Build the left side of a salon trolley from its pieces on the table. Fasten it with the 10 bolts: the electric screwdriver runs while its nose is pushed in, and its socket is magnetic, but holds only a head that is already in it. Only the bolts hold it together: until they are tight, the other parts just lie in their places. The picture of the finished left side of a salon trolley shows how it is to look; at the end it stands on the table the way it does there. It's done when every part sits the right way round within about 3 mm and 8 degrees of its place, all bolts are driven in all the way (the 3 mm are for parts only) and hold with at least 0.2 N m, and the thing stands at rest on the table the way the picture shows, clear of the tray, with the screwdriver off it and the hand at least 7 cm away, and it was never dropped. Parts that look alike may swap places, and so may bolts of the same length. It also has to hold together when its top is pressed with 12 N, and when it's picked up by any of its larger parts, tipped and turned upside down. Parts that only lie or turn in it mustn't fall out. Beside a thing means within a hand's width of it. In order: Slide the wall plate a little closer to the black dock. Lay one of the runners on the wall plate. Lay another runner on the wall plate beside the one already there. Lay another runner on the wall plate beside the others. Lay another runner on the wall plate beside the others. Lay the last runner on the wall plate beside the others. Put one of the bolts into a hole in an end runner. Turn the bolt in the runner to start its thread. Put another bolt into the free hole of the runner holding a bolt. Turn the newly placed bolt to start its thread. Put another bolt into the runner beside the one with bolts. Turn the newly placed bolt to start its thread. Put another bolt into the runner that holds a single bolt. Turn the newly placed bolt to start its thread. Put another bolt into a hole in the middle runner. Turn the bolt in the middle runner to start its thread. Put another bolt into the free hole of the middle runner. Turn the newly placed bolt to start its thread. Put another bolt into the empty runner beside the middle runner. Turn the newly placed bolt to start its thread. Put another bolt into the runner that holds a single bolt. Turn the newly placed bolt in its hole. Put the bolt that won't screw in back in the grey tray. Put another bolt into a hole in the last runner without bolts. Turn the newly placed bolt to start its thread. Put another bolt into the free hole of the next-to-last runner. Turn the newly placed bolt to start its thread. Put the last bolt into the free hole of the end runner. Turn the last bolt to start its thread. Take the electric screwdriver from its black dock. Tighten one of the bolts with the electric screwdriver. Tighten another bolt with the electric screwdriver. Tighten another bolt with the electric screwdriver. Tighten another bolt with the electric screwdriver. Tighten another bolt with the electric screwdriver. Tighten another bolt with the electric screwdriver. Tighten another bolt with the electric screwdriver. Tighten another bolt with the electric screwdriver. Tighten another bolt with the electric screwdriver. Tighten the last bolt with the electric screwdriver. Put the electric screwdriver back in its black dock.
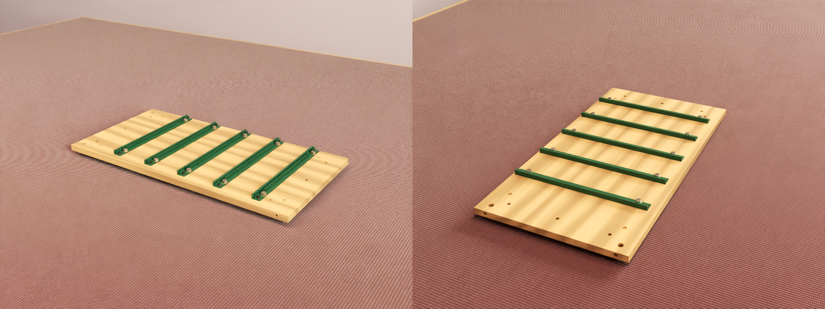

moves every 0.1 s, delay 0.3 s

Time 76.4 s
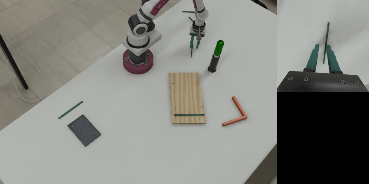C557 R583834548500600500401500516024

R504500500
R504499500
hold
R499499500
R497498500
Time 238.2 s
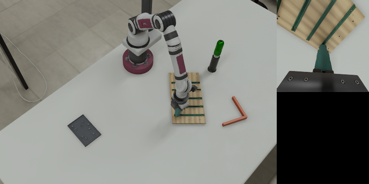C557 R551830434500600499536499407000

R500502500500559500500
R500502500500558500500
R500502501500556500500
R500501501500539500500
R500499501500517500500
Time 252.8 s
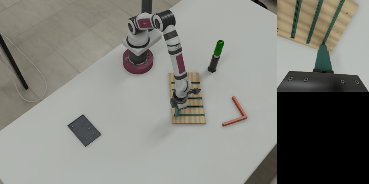C557 R550830434500600499550499413000

R500502500500492500500
R500502500500522500500
R500502500500543500500
R500502500500554500500
R500501500500558500500
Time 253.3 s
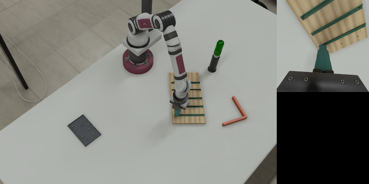C557 R550831434500600499578499437000

R500501500500559500500
R500501500500559500500
R500501500500558500500
R499501500500559500500
R499501500500559500500
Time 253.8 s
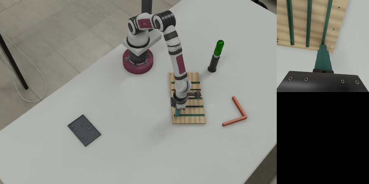C557 R550831434500600499488499401000

R500501500500553500500
R500500500500532500500
R499498500500512500500
R498495502
R498492504
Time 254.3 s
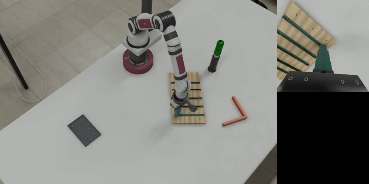C557 R550831433500600500415500448000

R497493506
R496495506
R498497504
hold
hold
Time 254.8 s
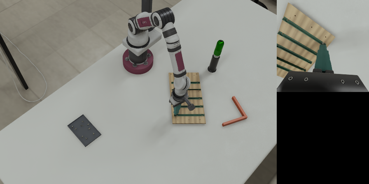C557 R549828435500600499414500449000

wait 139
R500500501
R501500502500499500500
R503499505500495500524
R507497512500489500500
R511496521500482500500
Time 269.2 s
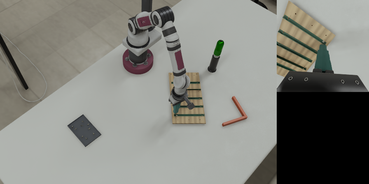C557 R549827436500600500414500449000

R515497531500474500500
R518498538500469500500
R519499543501466500500
R520499544501464500500
R519501543501465500500
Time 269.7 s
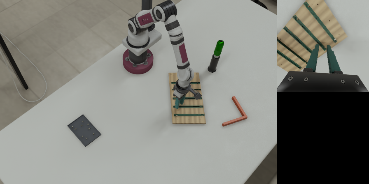C557 R554826447500600499434499425024

R516502540501468500500
R512502532502475500500
R508502523502482499500
R504502513502490499500
R502501507501495500500
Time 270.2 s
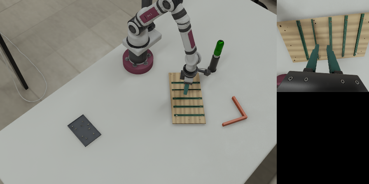C557 R564826469500600498491498400024

hold
hold
hold
hold
hold
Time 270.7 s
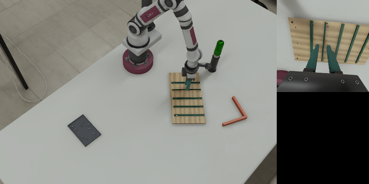C557 R565827473500600499501499400024

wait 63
R500501499
R500503497500499500500
R500504495
R500505494
R500505494
R500505497
